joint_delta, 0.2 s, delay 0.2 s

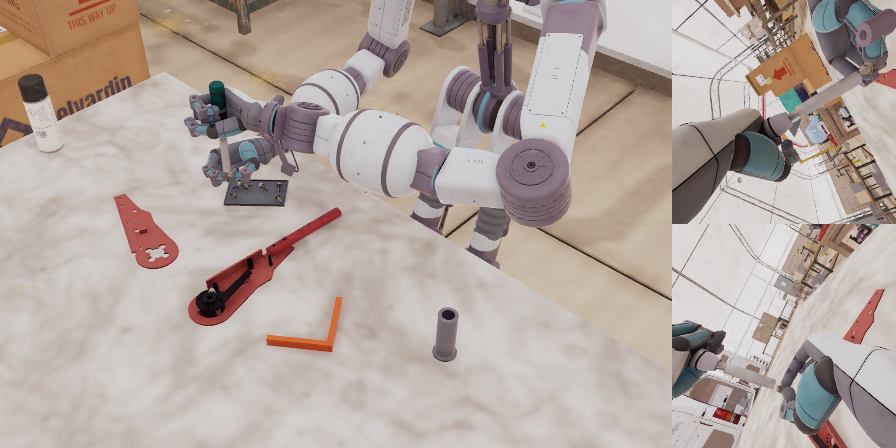R joints -6 19 -5 115 -20 -5 135, 591 -201 946, 69 72 10, 73 -68 -12, 0, tips 19 49 133, 28 66 136, 8 54 85. L joints 76 29 -88 109 -49 -15 27, 662 -227 1124, 88 -48 1, 48 87 -9, 0, tips 47 -77 128, 30 -51 80, 7 -50 80. Torso joints 546. Base. Camera 1337 900 1970, -52 -54 -66, -70 71 -3

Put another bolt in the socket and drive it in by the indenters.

Rt504504498i501495497m500500502 L504500496501506498500500t499498498i500491495m500500498 B500500500
